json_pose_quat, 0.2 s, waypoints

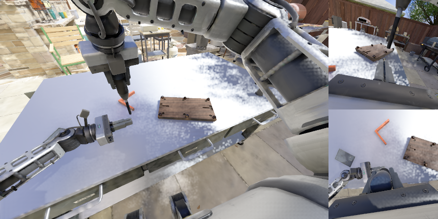R 443 15 288, 33 6 -94, 19 -98 0, 34. L 439 29 105, 17 -98 -9, -98 -17 2, 2. Base. Head -18 45. Camera 118 -24 468, 67 -21 -71, -30 -95 0
{"right": {"position": [0.443, 0.015, 0.288], "rotation": [0.015, -0.981, -0.096, -0.168], "gripper": 0.034}, "left": {"position": [0.439, 0.029, 0.105], "rotation": [0.440, 0.569, -0.469, 0.513], "gripper": 0.002}, "base": [0.000, 0.000, 0.000], "head": [-0.306, 0.785]}

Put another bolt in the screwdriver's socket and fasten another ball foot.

{"right": {"position": [0.442, 0.016, 0.280], "rotation": [0.016, -0.981, -0.095, -0.167], "gripper": 0.024}, "left": {"position": [0.437, 0.021, 0.106], "rotation": [0.443, 0.556, -0.466, 0.527], "gripper": 0.004}, "base": [0.000, 0.000, -0.001], "head": [-0.298, 0.784]}
